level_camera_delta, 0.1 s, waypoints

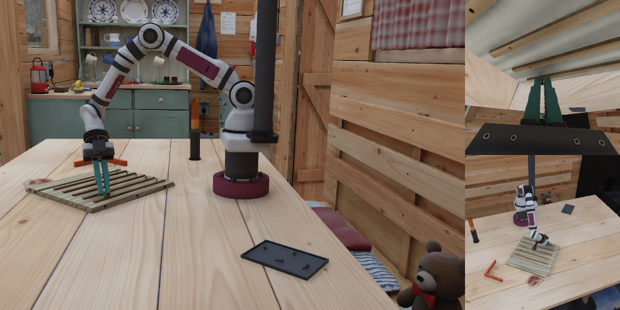R -336 351 1091, 27 78 -57, 91 -1 42, 6. Camera 1149, 1 22 98, 100 -2 0

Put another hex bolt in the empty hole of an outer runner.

R500500500500500500507
